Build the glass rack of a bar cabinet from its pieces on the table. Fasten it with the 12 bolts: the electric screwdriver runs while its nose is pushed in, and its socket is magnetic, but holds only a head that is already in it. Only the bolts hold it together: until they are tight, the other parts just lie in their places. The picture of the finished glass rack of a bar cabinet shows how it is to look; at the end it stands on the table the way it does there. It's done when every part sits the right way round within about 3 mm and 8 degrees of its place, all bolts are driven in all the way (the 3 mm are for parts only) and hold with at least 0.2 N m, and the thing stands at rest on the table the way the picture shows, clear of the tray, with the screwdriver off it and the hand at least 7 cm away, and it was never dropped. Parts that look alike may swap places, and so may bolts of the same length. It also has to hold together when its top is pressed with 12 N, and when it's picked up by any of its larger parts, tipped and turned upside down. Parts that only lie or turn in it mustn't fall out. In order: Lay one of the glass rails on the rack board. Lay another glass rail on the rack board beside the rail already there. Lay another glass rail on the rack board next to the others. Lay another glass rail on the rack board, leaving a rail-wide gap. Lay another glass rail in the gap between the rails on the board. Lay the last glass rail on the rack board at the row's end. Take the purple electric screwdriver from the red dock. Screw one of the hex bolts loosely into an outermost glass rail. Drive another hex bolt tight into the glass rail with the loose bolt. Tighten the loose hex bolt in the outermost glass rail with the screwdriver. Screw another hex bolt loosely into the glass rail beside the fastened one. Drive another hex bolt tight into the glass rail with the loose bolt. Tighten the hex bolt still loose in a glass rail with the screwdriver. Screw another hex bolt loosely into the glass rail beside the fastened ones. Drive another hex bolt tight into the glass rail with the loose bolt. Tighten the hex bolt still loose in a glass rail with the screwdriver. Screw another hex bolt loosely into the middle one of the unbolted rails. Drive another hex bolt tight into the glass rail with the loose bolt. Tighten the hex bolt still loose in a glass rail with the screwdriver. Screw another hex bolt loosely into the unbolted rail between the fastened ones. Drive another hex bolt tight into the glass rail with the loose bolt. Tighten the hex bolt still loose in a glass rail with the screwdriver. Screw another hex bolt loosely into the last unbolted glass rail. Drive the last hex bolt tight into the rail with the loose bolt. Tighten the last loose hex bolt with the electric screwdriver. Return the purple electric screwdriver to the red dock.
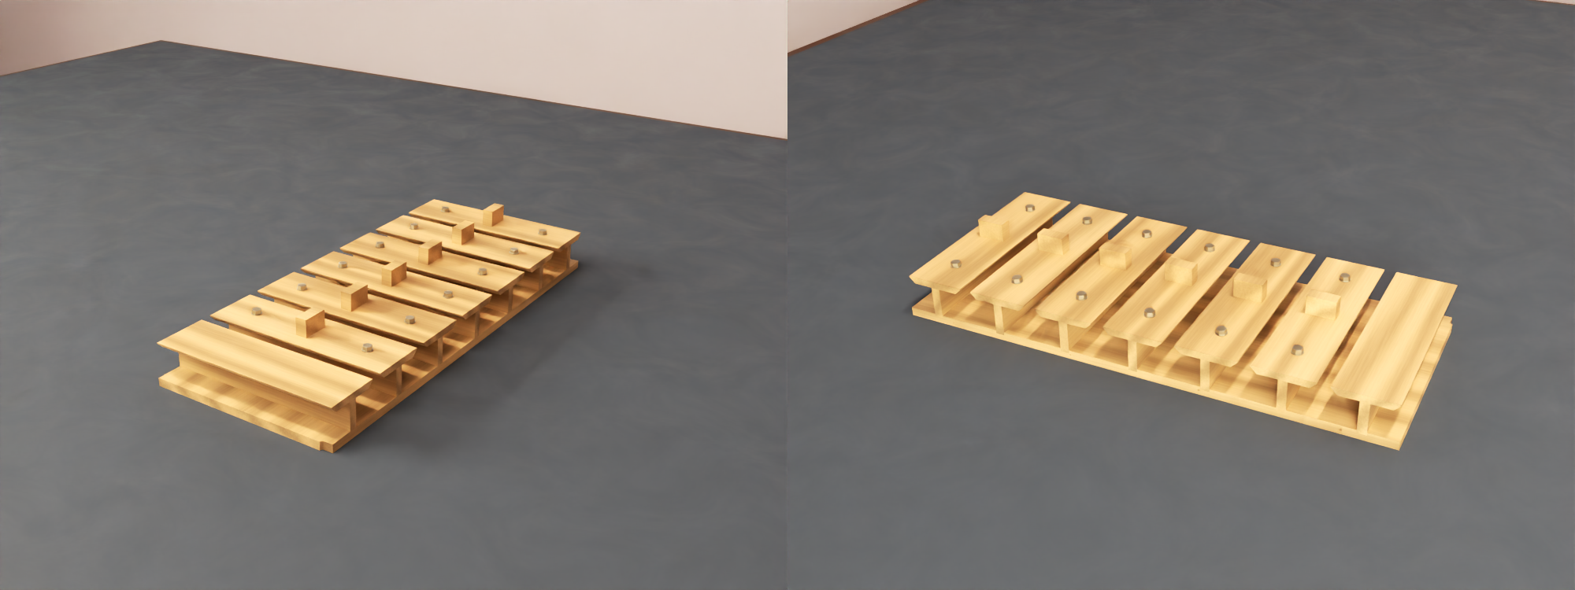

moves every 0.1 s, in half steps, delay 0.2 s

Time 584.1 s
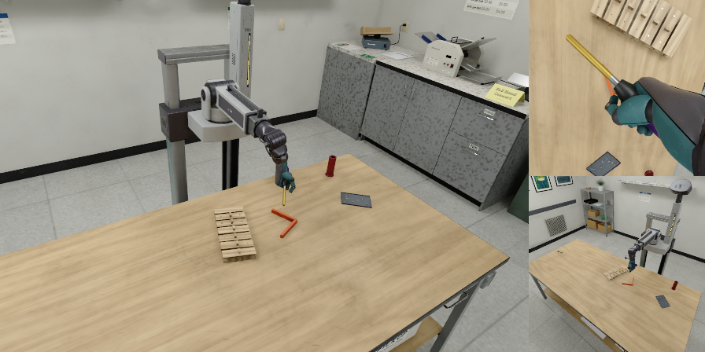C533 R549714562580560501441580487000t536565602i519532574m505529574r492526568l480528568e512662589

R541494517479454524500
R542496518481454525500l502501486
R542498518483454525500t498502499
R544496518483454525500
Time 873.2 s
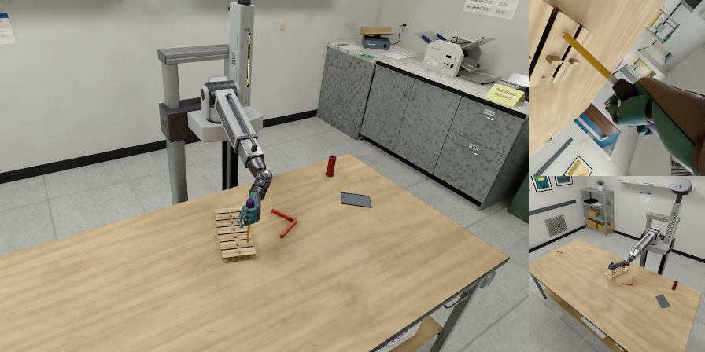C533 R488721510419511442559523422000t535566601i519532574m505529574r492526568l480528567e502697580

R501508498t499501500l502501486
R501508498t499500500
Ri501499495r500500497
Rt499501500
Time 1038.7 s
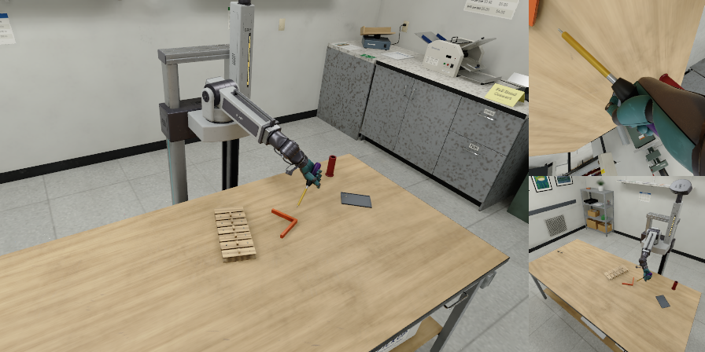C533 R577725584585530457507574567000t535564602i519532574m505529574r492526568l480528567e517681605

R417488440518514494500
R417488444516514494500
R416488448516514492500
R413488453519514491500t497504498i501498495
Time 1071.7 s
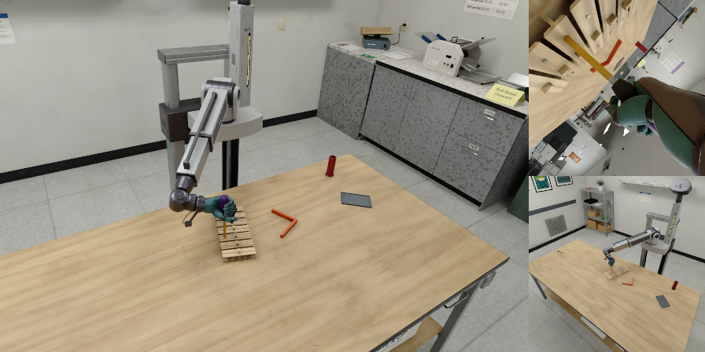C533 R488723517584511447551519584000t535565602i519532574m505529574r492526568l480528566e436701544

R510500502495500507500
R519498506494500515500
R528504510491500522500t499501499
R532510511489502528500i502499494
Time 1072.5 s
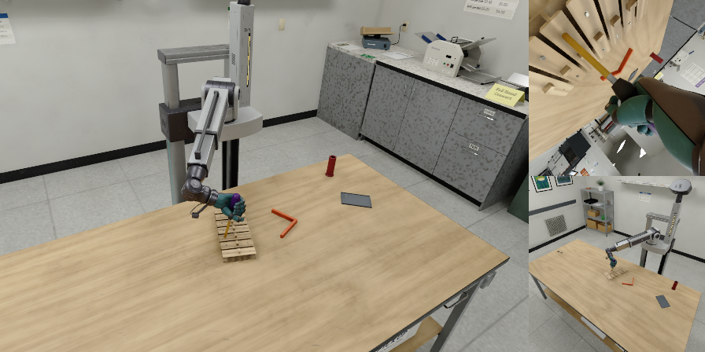C533 R498726520578528443544541580000t536565602i519531574m505529574r492526568l480528566e450691550

R518510503492504518500i501499494
R510506502495502511500
R504500502497500507500
R502494501500500504500
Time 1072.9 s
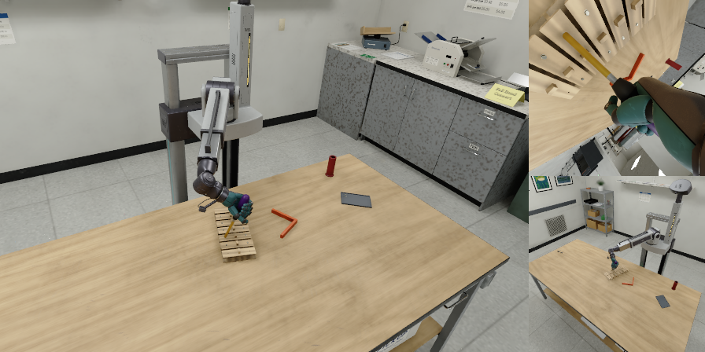C533 R501728521572534439539552576000t536564602i520531574m505529574r492526568l480528566e457688555

R502486501l502501485
R500484500r499500496
R500490500i500499494
R501496498
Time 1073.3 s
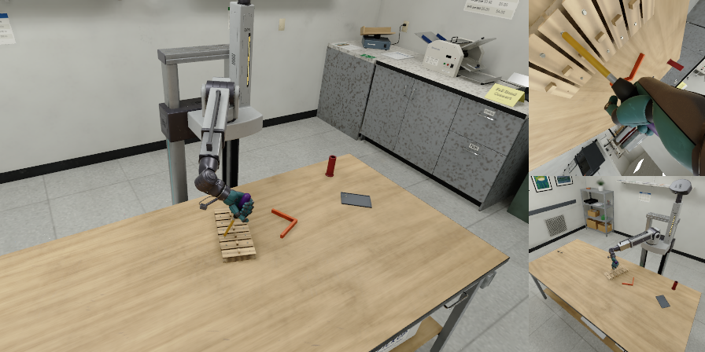C533 R502726521571535439538553576000t536564602i520531573m505529574r492526568l480528566e457686555

hold
hold
hold
Rr500500496
hold
hold
Ri501499495
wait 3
Rl503501485
hold
Rr501501496
hold
hold
Rr500500496l502501485
hold
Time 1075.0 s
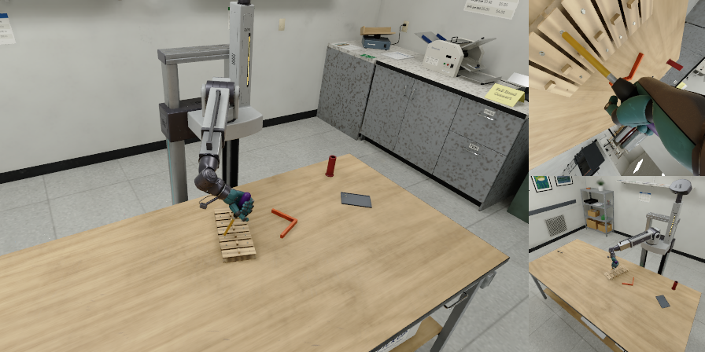C533 R502726521571535439538553576000t536564602i519532573m505529574r491526568l480528566e457685555

hold
hold
Ri501500495r499500496
hold
hold
hold
hold
Rl502501486
hold
hold
Ri500499495
Rr500499495
hold
hold
Rt498502499
hold
Rt497502499
Ri501499495
hold
hold
Rt497502498r500500496
Rt497503498
hold
hold
hold
Ri502499496
hold
Rr501500496
Rt498502500
Rt499501500
hold
Rt499501500
Rr500500496
hold
Ri501498495r499500496
hold
hold
Ri501499495
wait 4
Rr500501496
Ri500499495
hold
hold
Ri501500495r500500495
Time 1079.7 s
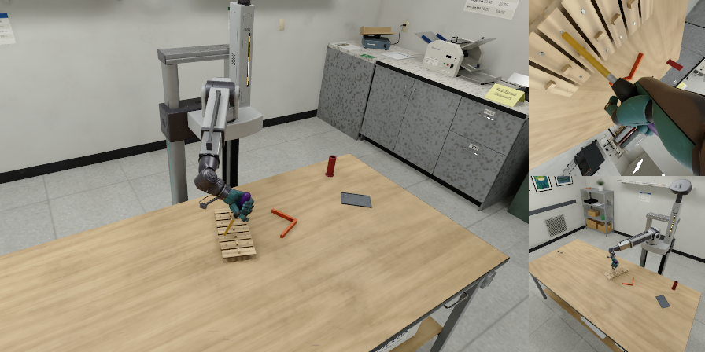C533 R502726521571535439538553576000t536564603i519532573m505529574r492526568l480528566e457685555

hold
Rl502501487
hold
hold
hold
hold
Ri501499495
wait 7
Rr500499495
hold
hold
hold
Rl502501486
hold
R500498500500502500500
R501488498498508495500
R502480496498514488500
R502478494498524480500
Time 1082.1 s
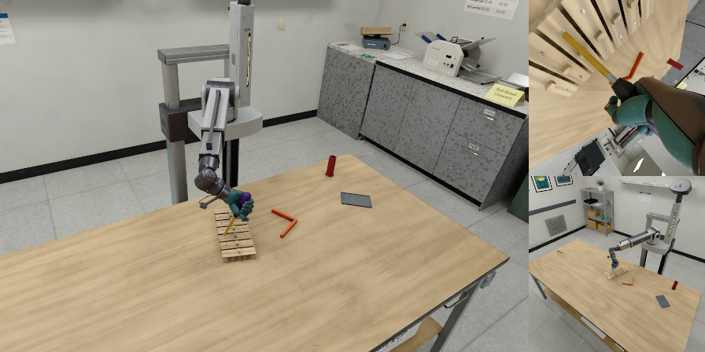C533 R502725521570533437541553574000t536564603i519532573m505529574r492526568l480528566e457685557

R504482495498534473500
R505484493500538470500r499500496
R506484492500538468500
R506482492502538468500
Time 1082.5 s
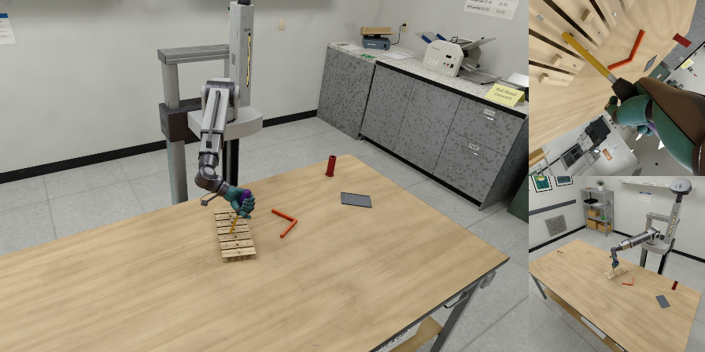C533 R502720519559520422566543561000t536564603i519532573m505529574r492526568l480528566e456688565

R506484492503538471500
R505498493504532476500
R504510495503522482500
R503516497502512490500r500500495
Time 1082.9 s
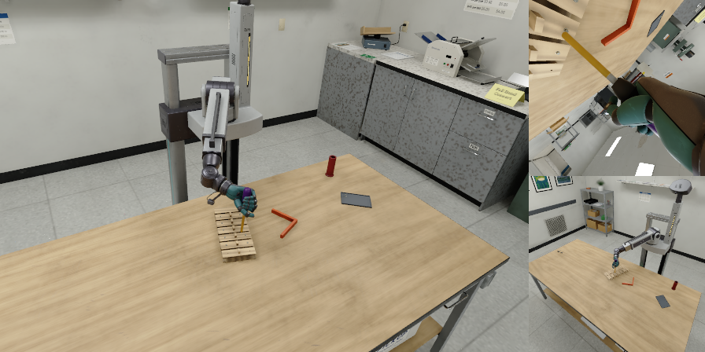C533 R503717516540511409588525541000t536564603i519532573m505529574r491526568l480528566e459693574

R501518498
R500512500i501498495
hold
hold
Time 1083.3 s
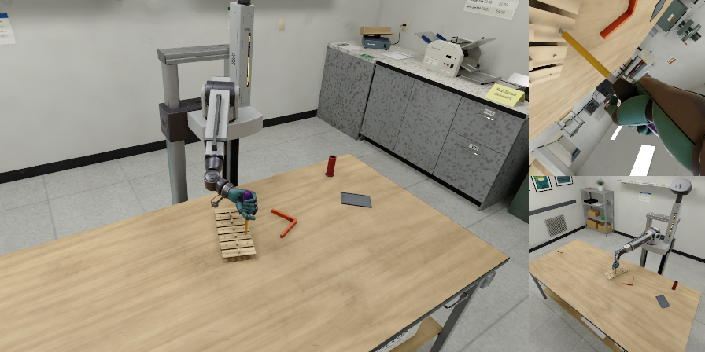C533 R503720516535510407591521537000t536564603i519531573m505529574r491526568l480528566e460697576

Ri501499495
hold
R501498498502500501500
Rr501501496
R500500500
hold
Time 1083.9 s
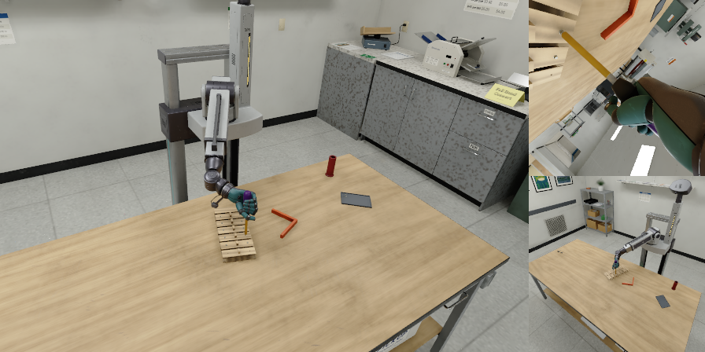C533 R503720516535510407591521537000t536564603i519531574m505529574r492526568l480528566e460697576

hold
hold
hold
Rr499500495
Ri501500495
hold
hold
hold
hold
hold
hold
hold
hold
hold
Ri501499495r500499495
hold
hold
hold
hold
hold
hold
hold
Rr500500496
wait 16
Rr500501496
R501500498
hold
R501502498
Rr500500495
R501502498
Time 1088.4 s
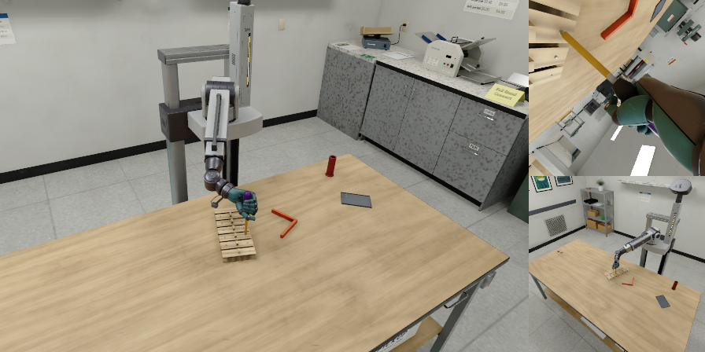C533 R503720516535510407591521537000t536564603i519532573m505529574r492526568l480528566e460697576

R501502498
R501502498
R501502498
R501504498
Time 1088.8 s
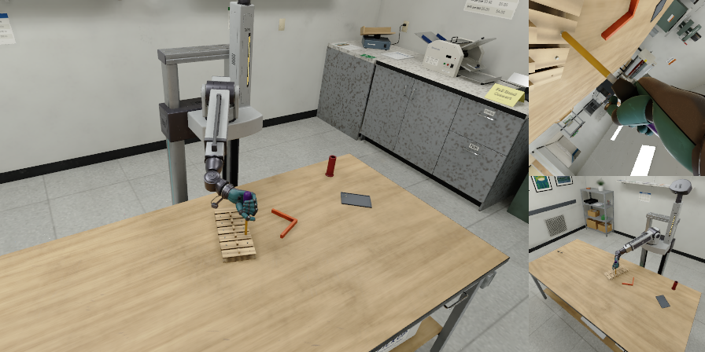C533 R503721516535510407591521537000t536564603i519532573m505529574r492526568l480528566e460698575

hold
hold
hold
hold
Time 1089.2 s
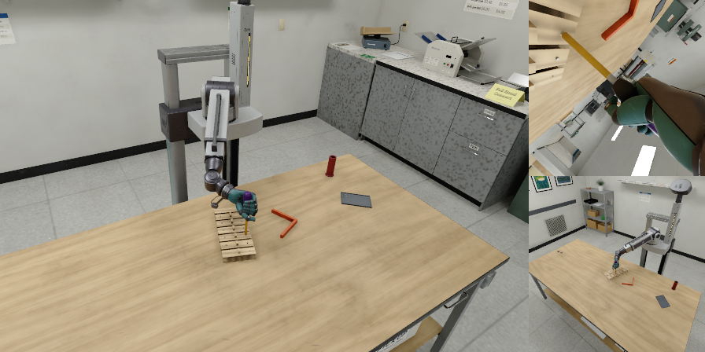C533 R503721516535511407591521537000t536564603i519532573m505529574r492526568l480528566e460698575

Rr500499495
hold
Ri501498495
hold
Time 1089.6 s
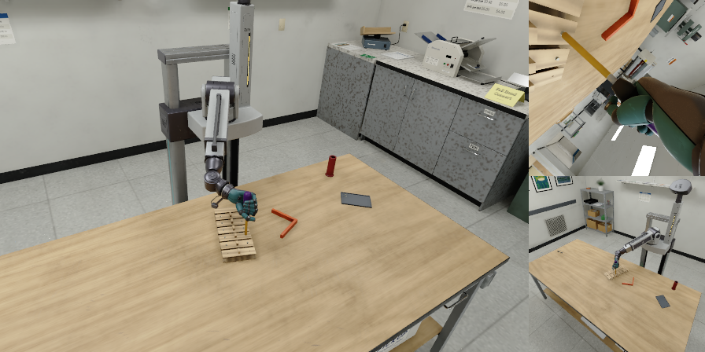C533 R503721516535511407591521537000t536564603i519532573m505529574r492526568l480528566e460698575

hold
hold
Ri501499495
hold
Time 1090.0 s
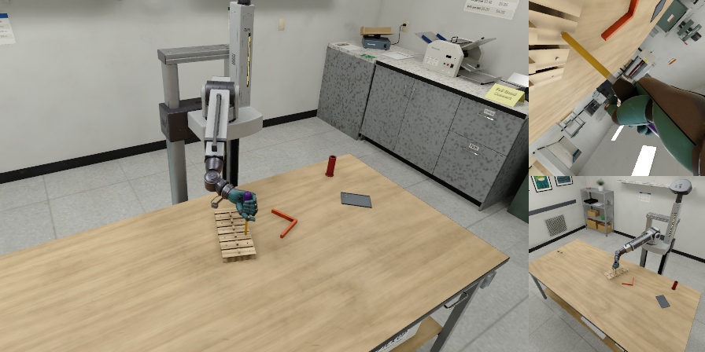C533 R503721516535511407591521537000t536564603i519531574m505529574r492526568l480528566e460698575

hold
Rr500500496
hold
hold
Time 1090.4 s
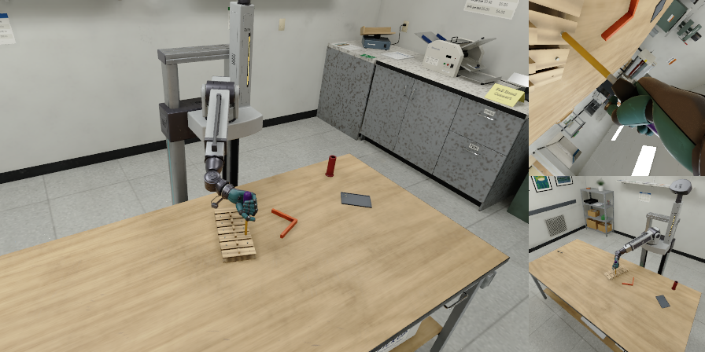C533 R503721516535511407591521537000t536564603i519531574m505529574r492526568l480528566e460698575

hold
Ri501500495
hold
hold
